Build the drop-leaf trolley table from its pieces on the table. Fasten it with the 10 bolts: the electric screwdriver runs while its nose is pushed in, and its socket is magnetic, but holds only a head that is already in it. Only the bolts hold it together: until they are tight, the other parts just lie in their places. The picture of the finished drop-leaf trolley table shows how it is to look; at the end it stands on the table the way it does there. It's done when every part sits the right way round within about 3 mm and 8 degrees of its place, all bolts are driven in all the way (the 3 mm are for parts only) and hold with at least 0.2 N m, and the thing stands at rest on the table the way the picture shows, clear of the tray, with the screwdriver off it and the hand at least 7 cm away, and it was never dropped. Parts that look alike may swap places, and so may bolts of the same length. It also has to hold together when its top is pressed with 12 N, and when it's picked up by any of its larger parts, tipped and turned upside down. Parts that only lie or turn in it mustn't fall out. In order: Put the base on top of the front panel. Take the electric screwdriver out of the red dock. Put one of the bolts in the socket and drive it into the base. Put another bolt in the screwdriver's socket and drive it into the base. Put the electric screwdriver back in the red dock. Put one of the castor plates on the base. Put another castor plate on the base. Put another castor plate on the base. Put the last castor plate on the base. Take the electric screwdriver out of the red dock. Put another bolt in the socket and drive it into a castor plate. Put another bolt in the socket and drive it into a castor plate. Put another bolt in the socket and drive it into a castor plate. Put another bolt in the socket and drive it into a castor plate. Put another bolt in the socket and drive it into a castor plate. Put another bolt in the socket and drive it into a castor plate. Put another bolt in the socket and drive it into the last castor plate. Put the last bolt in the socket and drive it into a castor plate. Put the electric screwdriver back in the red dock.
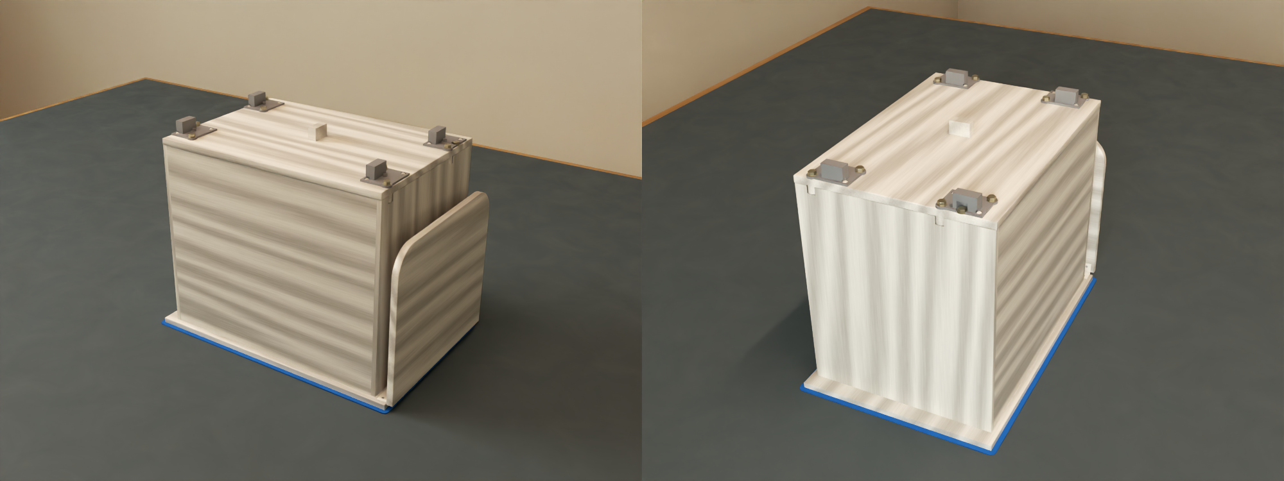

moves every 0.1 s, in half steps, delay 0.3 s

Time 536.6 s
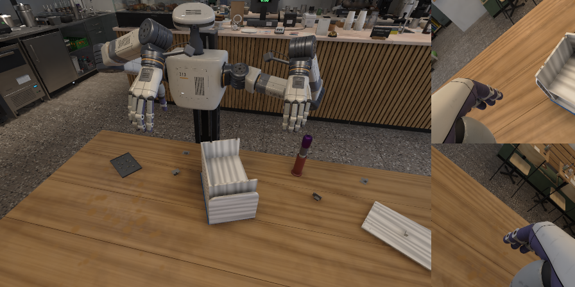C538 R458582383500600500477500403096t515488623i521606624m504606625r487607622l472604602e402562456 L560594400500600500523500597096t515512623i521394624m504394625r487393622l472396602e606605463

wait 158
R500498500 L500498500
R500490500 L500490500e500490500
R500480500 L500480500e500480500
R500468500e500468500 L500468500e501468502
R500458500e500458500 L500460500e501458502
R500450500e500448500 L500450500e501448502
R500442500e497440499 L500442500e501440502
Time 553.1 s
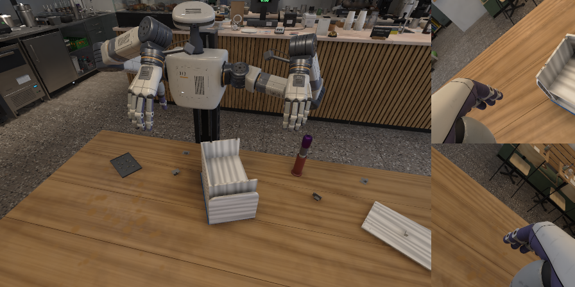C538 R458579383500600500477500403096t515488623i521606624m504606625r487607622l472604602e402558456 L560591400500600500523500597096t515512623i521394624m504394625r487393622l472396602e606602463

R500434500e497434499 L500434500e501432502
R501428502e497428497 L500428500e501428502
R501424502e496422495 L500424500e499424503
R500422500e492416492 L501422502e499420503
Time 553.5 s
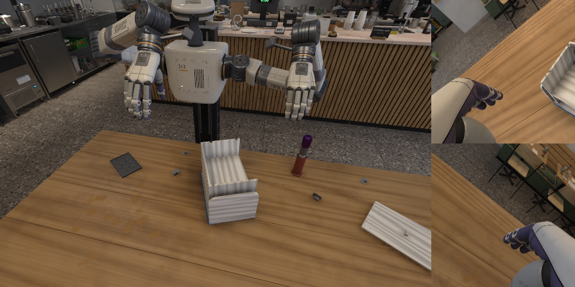C538 R458568382500600500477500403096t515488623i521606624m504606625r487607622l472604602e402547456 L560581400500600500523500597096t515512623i521394624m504394625r487393622l472396602e606590463

R500420500e488414488 L501420502e500420504
R500420500e486412482 L500420500e499420503
R502424499e482412479 L500424500e499424503
R501428497e478412474 L500430500e499428503
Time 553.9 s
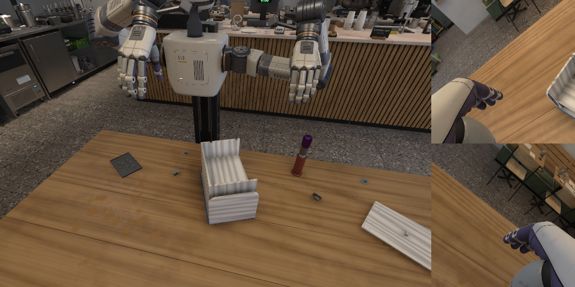C538 R458553383500600500478500403096t515488623i521606624m504606625r487607622l472604602e404532458 L560565400500600500523500597096t515512623i521394624m504394625r487393622l472396602e606574463

R501432497e475414472 L500434500e499434503
R502442499e471420467 L500442500e499442503
R502450499e468428466 L499450498e498450501
R501460497e467436464 L499460498e498460501
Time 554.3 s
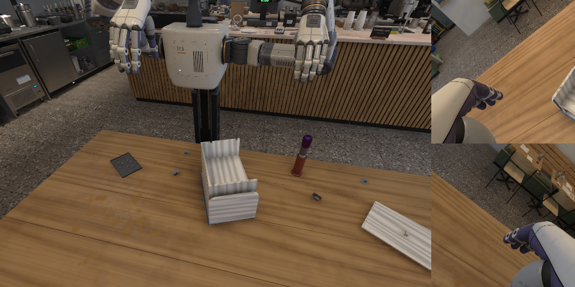C538 R458538383501600499478499402096t515488623i521606624m504606625r487607622l472604602e406519460 L560550400500600500523500597096t515512623i521394624m504394625r487393622l472396602e606560463

R501470497e467446464 L499470498e498470501
R501480497e471460467 L500482500
Re474472470 Le499492503
R502498499e478482474
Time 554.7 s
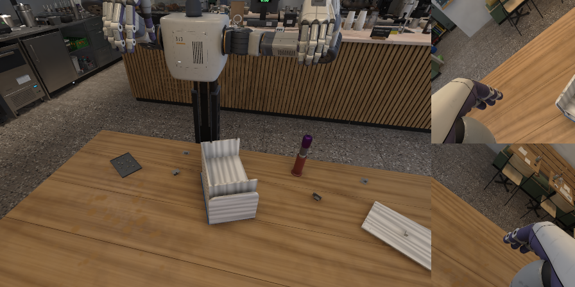C538 R458528383501600499478499402096t515488623i521606624m504606625r487607622l472604602e405510460 L560540400500600500523500597096t515512623i521394624m504394625r487393622l472396602e606551463

Re483490481 Le494508496
hold
hold
hold
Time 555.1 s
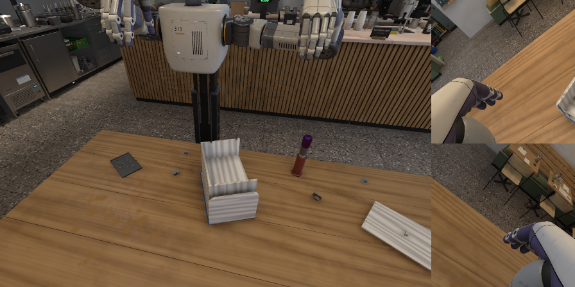C538 R458526383500600500478500403096t515488623i521606624m504606625r487607622l472604602e402507457 L560539400500600500523500597096t515512623i521394624m504394625r487393622l472396602e607549464

B500502500
B500508500
B500516500
B500525500
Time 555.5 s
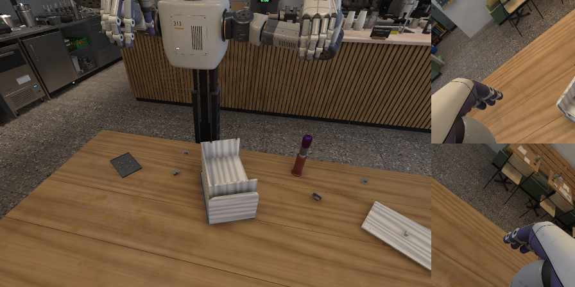C538 R458527383500600500477500403096t515488623i521606624m504606625r487607622l472604602e402507456 L560539400500600500523500597096t515512623i521394624m504394625r487393622l472396602e606550463

B500533500
B500541500
B500548500
B500553500
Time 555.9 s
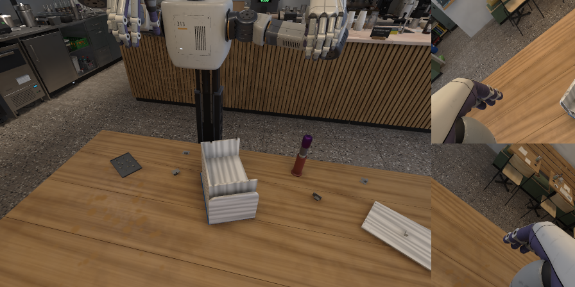C538 R465527381500600500477500403096t515488623i521606624m504606625r487607622l472604602e412507454 L567539398501600500523500597096t515512623i521394624m504394625r487393622l472396602e616550461

B500558500
B501563501
B501566501
B500568500
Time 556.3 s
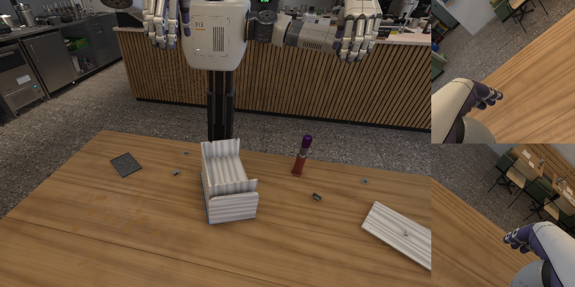C538 R487527376500600500478500403096t515488623i521606624m504606625r487607622l472604602e435507448 L589539393500600500523500597096t515512623i521394624m504394625r487393622l472396602e639550455

B500568500
B500569500
B500568500
B500565500
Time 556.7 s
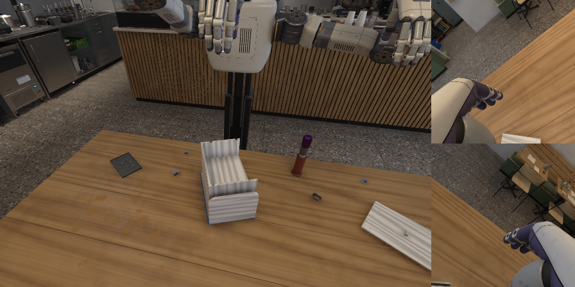C538 R517527369500600500478500403096t515488623i521606624m504606625r487607622l472604602e464507441 L619539386500600500523500597096t515512623i521394624m504394625r487393622l472396602e668550449

B500562501
B501557501
B501552500
B500546500
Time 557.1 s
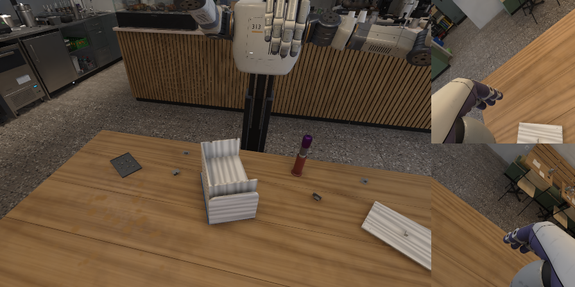C538 R546527362500600500478500403096t515488623i521606624m504606625r487607622l472604602e493507435 L648539380500600500523500597096t515512623i521394624m504394625r487393622l472396602e696550442

B500540500
B500532500
B500525500
B500516500
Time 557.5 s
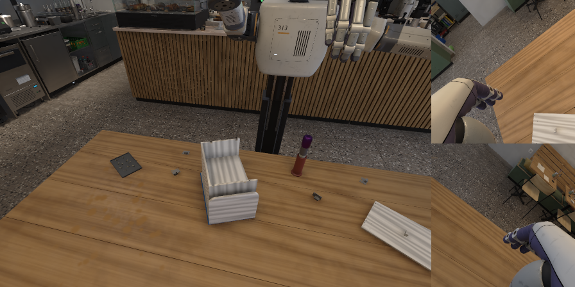C538 R568527357500600500478500402096t515488623i521606624m504606625r487607622l472604602e513507430 L670539374500600500523500597096t515512623i521394624m504394625r487393622l472396602e717550437

B500508500
hold
hold
hold
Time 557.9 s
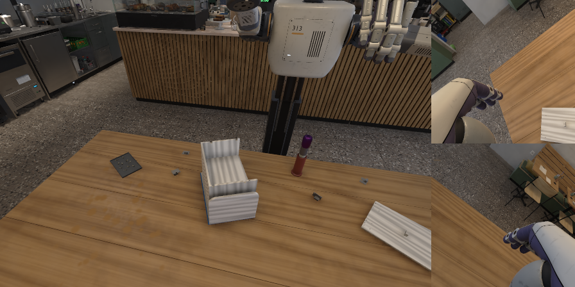C538 R578527354500600500478500403096t515488623i521606624m504606625r487607622l472604602e521507428 L680539372500600500523500597096t515512623i521394624m504394625r487393622l472396602e725550435

hold
hold
hold
hold
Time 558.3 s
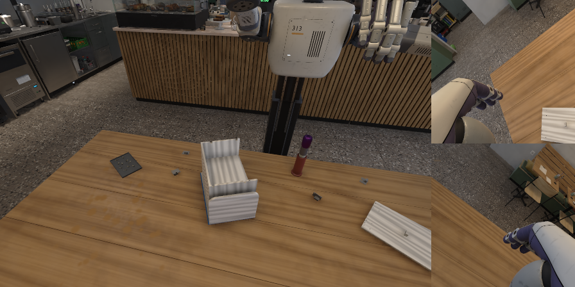C538 R576526355500600500478500403096t515488623i521606624m504606625r487607622l472604602e520507428 L678539372500600500523500597096t515512623i521394624m504394625r487393622l472396602e724550435

hold
hold
hold
hold
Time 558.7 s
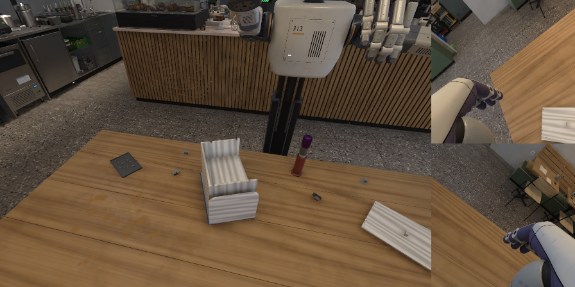C538 R577527355500600500478500402096t515488623i521606624m504606625r487607622l472604602e521507428 L679539372500600500523500597096t515512623i521394624m504394625r487393622l472396602e725550435

hold
Li501500500r500513502l500503502
Li502500500m501500500r501546492l502524507
Lm502500500r502561468l506556494
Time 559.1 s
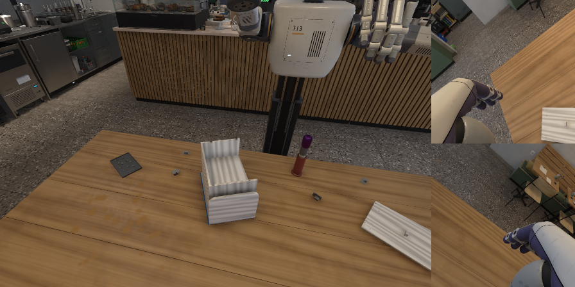C538 R577527355500600500478500402096t515488623i521606624m504606625r487607622l472604602e521507428 L679539372500600500523500597096t515512623i521394624m504394625r487393622l472396602e725550435

Li502500500r502550450l507561465
Lr501521456l504539454
Lr501504475l502510464
Ll500499488
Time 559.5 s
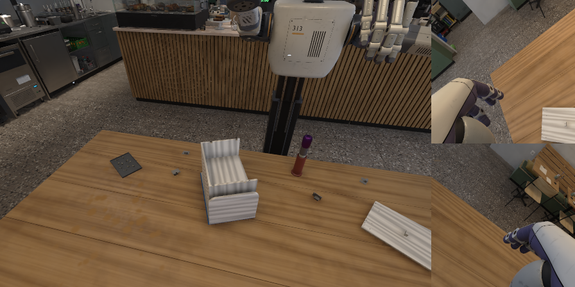C538 R577527355500600500478500403096t515488623i521606624m504606625r487607622l472604602e521507428 L679539372500600500523500597096t515512623i523394624m505394625r488449603l476438605e725550435

Lr501500496l501500497
L500502500t500499500m500501500l501500498
L496516495500502500500l500499497e507496512
L493536488502506499500l500499498
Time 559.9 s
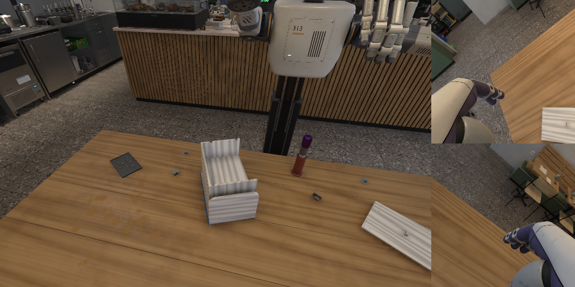C538 R577527355500600500478500403096t515488623i521606624m504606625r487607622l472604602e521507428 L679539372500600500523500597096t515512623i524395624m506394625r490460568l479461562e725550435

L490560481502510499500
L484580472502512499500
L480598469502514499500
L477606466502516499500
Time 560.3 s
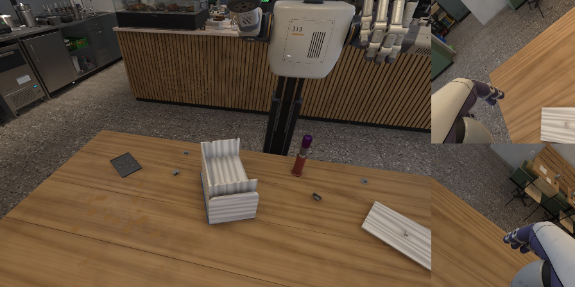C538 R577527355500600500478500403096t515488623i521606624m504606625r487607622l472604602e521507428 L678543371501600501525499597096t515511623i524395624m506395625r490460566l479461560e726551438

L477610466504516498500
L476610465504516498500
L476610465502516499500
L476610465502516499500
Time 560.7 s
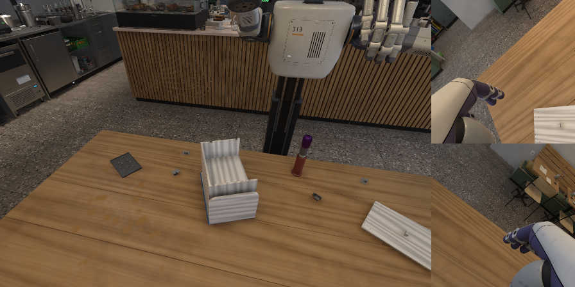C538 R577526355500600500478500403096t515488623i521606624m504606625r487607622l472604602e521507428 L674563365502600503535497594096t515511623i524395624m506395625r490460566l479461560e727554442

L478610464501516497500
L478608464501516497500
L478608464504516498500
L478606464504516498500
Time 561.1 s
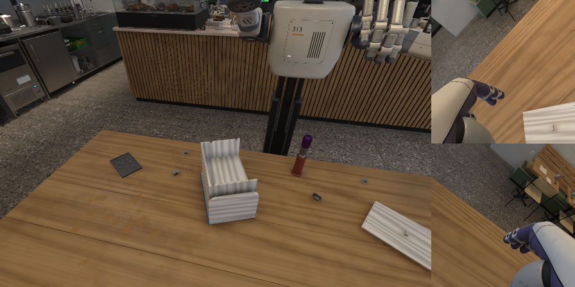C538 R577527355500600500478500403096t515488623i521606624m504606625r487607622l472604602e521507428 L669585358503600505545494589096t515511623i524395624m506395625r490460566l479461560e724562439

L478610464503516497500
L477612466501516497500
L477610466501516497500
L479610466502516499500
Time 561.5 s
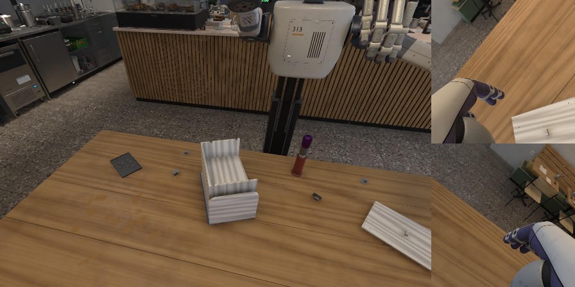C538 R577527355500600500478500403096t515488623i521606624m504606625r487607622l472604602e521507428 L665607350505600507555491583096t515511623i524395624m506395625r490460566l479461560e718573434

L478608464502516499500
L478608464501516497500
L478596468501514497500
L480584474501512497500
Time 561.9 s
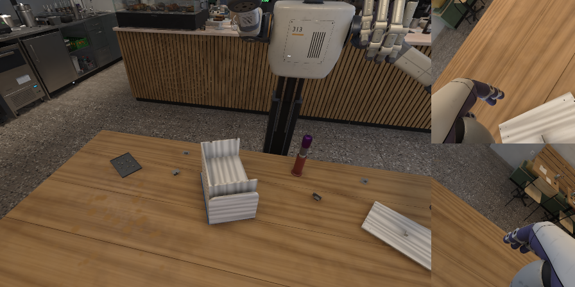C538 R577526355500600500478500403096t515488623i521606624m504606625r487607622l472604602e521507428 L661630343507599509564489576096t515511623i524395624m506395625r490460566l479461560e708584429

L485562480502508499500
L492544486500506500500
L497524493
L499510498499502498500
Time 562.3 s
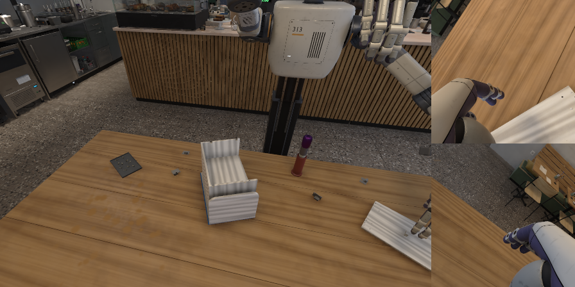C538 R577527355500600500478500403096t515488623i521606624m504606625r487607622l472604602e521507428 L657648337510599509571487569096t515511623i524395624m506395625r490460566l479461560e698590423

hold
hold
hold
hold
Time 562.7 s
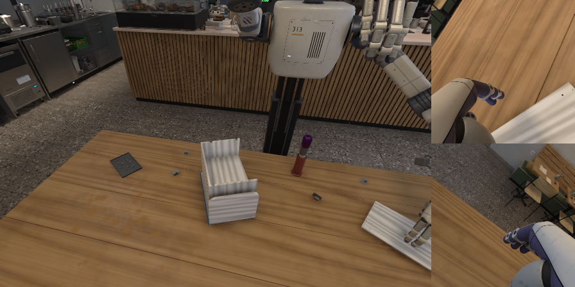C538 R577527355500600500478500403096t515488623i521606624m504606625r487607622l472604602e521507428 L656653336510599509572486568096t515511623i524395624m506395625r490460566l479461560e695591422

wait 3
L500502500
L502514499
L502530499
L504546498
L504556500
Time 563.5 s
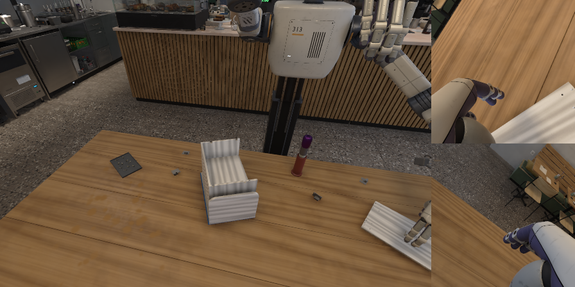C538 R577527355500600500478500403096t515488623i521606624m504606625r487607622l472604602e521507428 L656653336510599509572486568096t515511623i524395624m506395625r490460566l479461560e695592422

L504554500
L503546501
L502536499498498501500
L500530500
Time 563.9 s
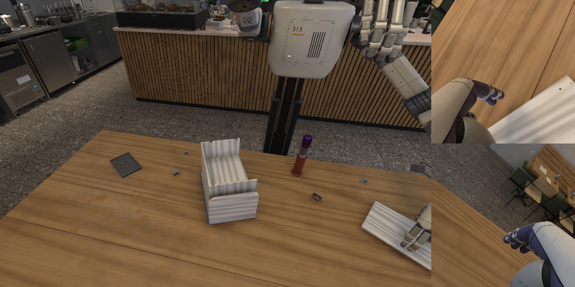C538 R577527355500600500478500403096t515488623i521606624m504606625r487607622l472604602e521507428 L657662336510599510572486568096t515511623i524395624m506395625r490460566l479461560e691595422

L502524499
L500522500
L500516500
hold
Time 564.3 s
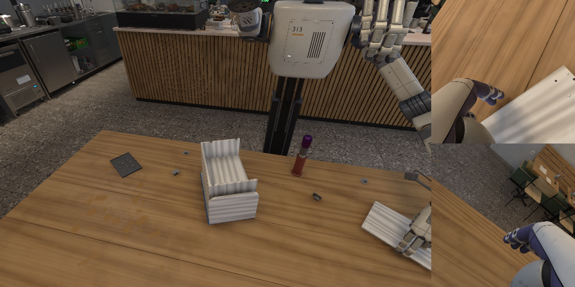C538 R577527355500600500478500403096t515488623i521606624m504606625r487607622l472604602e521507428 L657670336510599509572487568096t515511623i524395624m506395625r490460566l479461560e689597422

hold
hold
hold
Lt500499501i500502501m500501500
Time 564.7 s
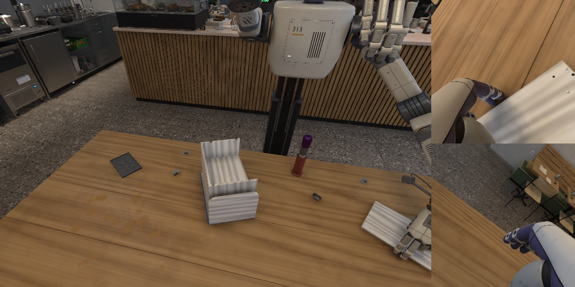C538 R577527355500600500478500403096t515488623i521606624m504606625r487607622l472604602e521507428 L657672336510599509572487568096t515511623i524395624m506395625r490460566l479461560e688597422

L500502500
L500504500
L500504500
L500504500
Lm500501500
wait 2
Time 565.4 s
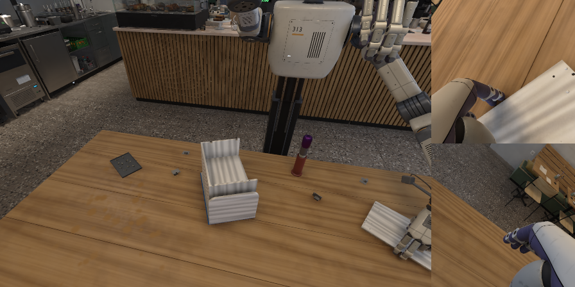C538 R577526355500600500478500403096t515488623i521606624m504606625r487607622l472604602e521507428 L657672336509599509572487568096t515510624i524397625m506396625r490460566l479461560e687598422

Lm501501500
Lt500497501i500501501m501504501
Lt500495501i500501500m500502500
L501502502t500491502i500503501m500505501r500500498l500500498
Lt500488502i500503501m500506501r500500497l501500497
Lt500488502i500502501m500507501
Lr500500497l501499497
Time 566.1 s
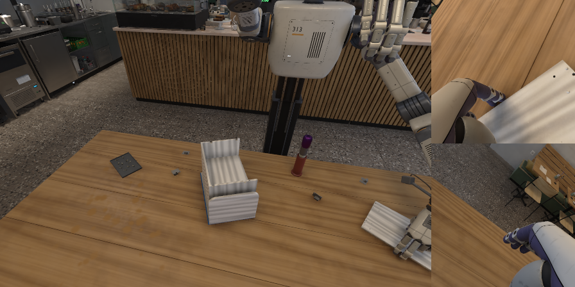C538 R577527355500600500478500403096t515488623i521606624m504606625r487607622l472604602e521507428 L657672336509599509572487568092t515506625i524401626m506398625r490460566l479461560e687598422

Lt500493501i500503501m500504500r500500497
Lt500493500m500503500l500500498
Lr500500497l500500498
Ll500500498
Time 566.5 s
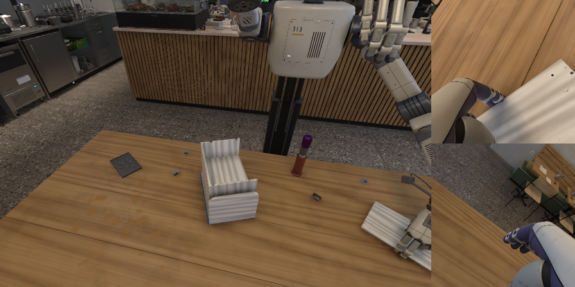C538 R577526355500600500478500403096t515488623i521606624m504606625r487607622l472604602e521507428 L657672336509599509572487568082t515499626i524402627m506403626r490460562l479460556e688598422

L500502500t500494500i500503500m500504500r500500497l500500498
Lt500493500l500499498
Li500503500m500504500r499499498
Lt500492501i500503500
Li500502500l500499499
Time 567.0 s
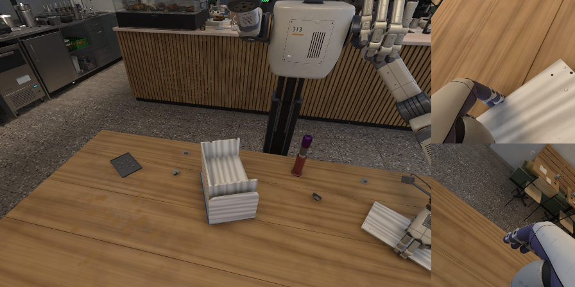C538 R577526355500600500478500403096t515488623i521606624m504606625r487607622l472604602e521507428 L657672336509599509572487568080t515498625i524403627m506403625r491460558l479460553e687598422

Li500502500r500499499
L500498500
L500490500r500499499
L500480500t501491500r500499499
L499464498i500501499
L499450498
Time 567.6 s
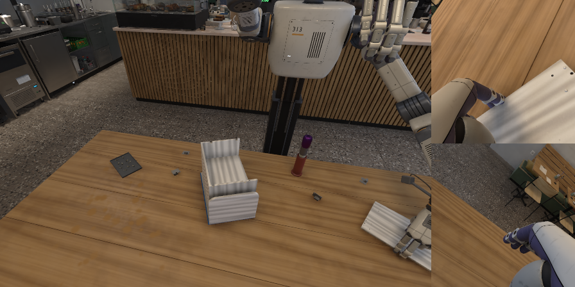C538 R577527355500600500478500403096t515488623i521606624m504606625r487607622l472604602e521507428 L657672336509599509572487568080t515499625i524404627m506404625r490458556l479458551e688598422

L499438498
L500436500
L500444500
L500460500
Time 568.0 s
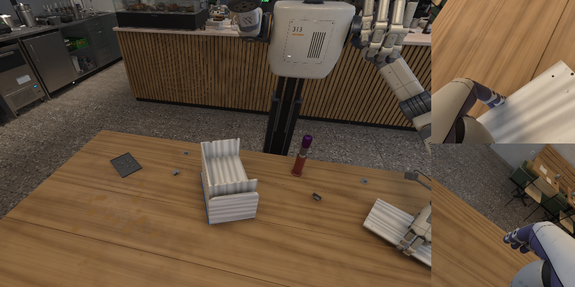C538 R577527355500600500478500403096t515488623i521606624m504606625r487607622l472604602e521507428 L657665336510599509572487568079t515499625i524404627m506404625r490457555l479458551e692595423

L500478500
Li500501499
Li500501499
Li500501499
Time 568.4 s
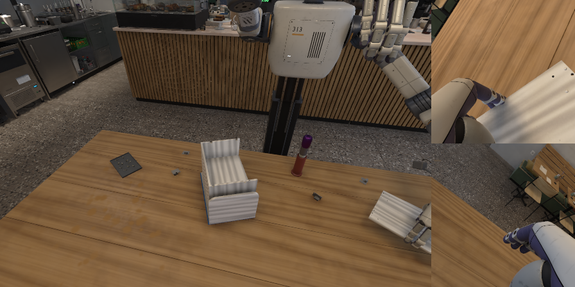C538 R577527355500600500478500403096t515488623i521606624m504606625r487607622l472604602e521507428 L657655336510599509572487568079t515499625i524404627m506404625r490457555l479458551e695593423

Li500501499
Li500501499
Li500501499
Li500501499
Li500501499
Li500501499
Li500501499
L500488500i500501499
L500472500i500501499
L500450500i500501499
L500432500i500501499
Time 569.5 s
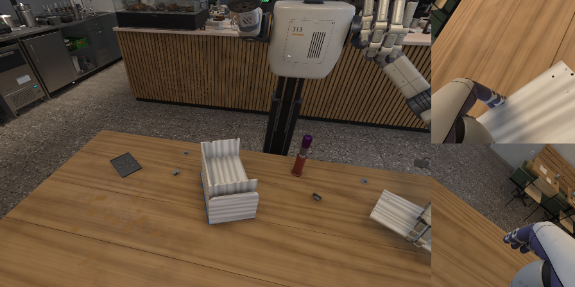C538 R577527355500600500478500403096t515488623i521606624m504606625r487607622l472604602e521507428 L657655336510599509572487568079t515499625i524404627m506404625r490457555l479458551e695592423

L500416500i500501499
L500402500i500501499
L498396501i500501499
L498396501
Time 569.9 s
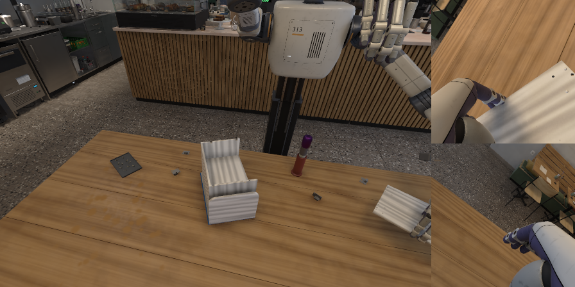C538 R577527355500600500478500403096t515488623i521606624m504606625r487607622l472604602e521507428 L657644336510599509572487568079t515499625i524404627m506404625r490457555l479458551e699589423

L500398500i500500499
L502400499
L502410499
L502422499i500501499
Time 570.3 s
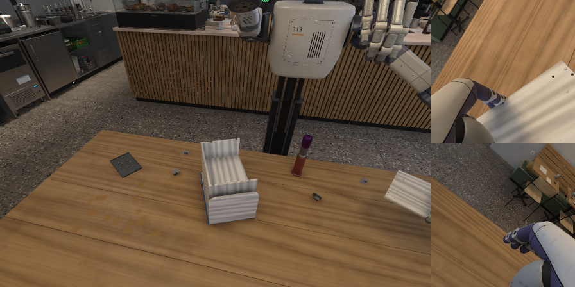C538 R577527355500600500478500403096t515488623i521606624m504606625r487607622l472604602e521507428 L657624336510599509572487568079t515499625i524404627m506404625r490457555l479458551e702582421

L500442500t500491501i500501499
L498456501i500501499
L498474501
L500488500t500490501i500501499m500504500
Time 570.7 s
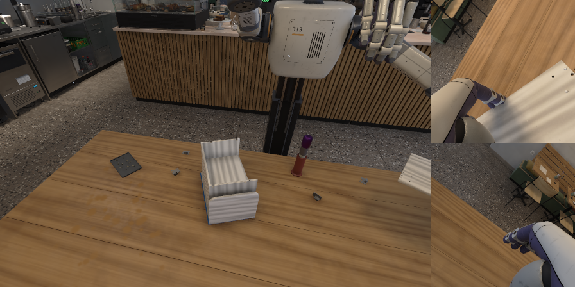C538 R577527355500600500478500403096t515488623i521606624m504606625r487607622l472604602e521507428 L657607336510599509572487568079t515498625i524404627m506404625r490457555l479458551e702576418

Li500501499
Li500501499
Li500501499
Li500501499
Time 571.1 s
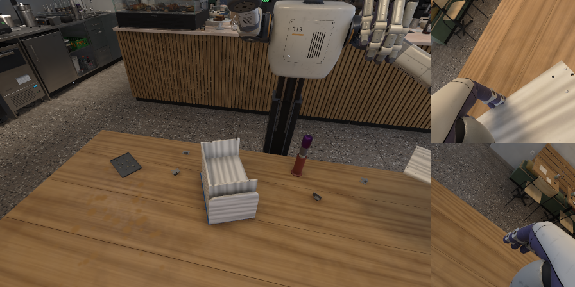C538 R577527355500600500478500403096t515488623i521606624m504606625r487607622l472604602e521507428 L657602336510599509572487568079t515498625i524404627m506404625r490457555l479458551e702575417

Lt501490500i500501499 B500495500
Li500501499 B500486500
Li500501499 B500475500
Li500501499 B500465500
Li500501499 B500457500
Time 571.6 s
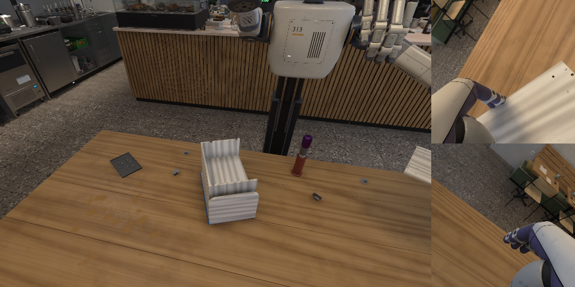C538 R577527355500600500478500403096t515488623i521606624m504606625r487607622l472604602e519507429 L656602336509599509572487568079t515498625i524404627m506404625r490457555l479458551e700575418

Li500501499 B500450500
Li500501499 B499444500
Li500501499 B499439500
Li500501499 B500435500
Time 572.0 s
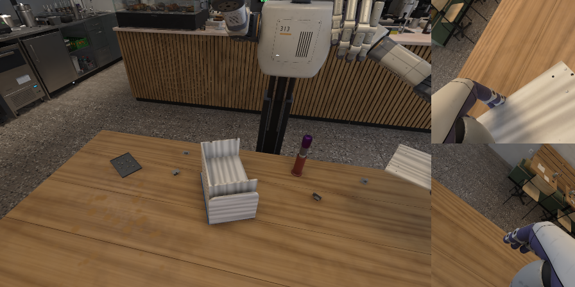C538 R560527359500600500478500403096t515488623i521606624m504606625r487607622l472604602e501507433 L640602340509599509572487568079t515498625i524404627m506404625r490457555l479458551e682575422

Li500501499 B500433500
Li500501499 B500433500
Li500501499 B499435500
Li500501499 B499437500
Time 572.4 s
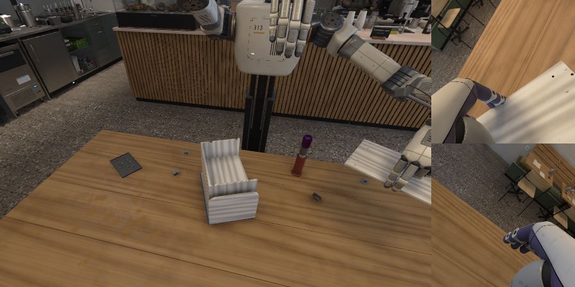C538 R533526365500600500478500403096t515488623i521606624m504606625r487607622l472604602e473507439 L613602346509599509572487568079t515498625i524404627m506404625r490457555l479458551e654575428

Li500501499 B500441500
Li500501499 B500447500
Li500501499 B500455500
Li500501499 B500463500
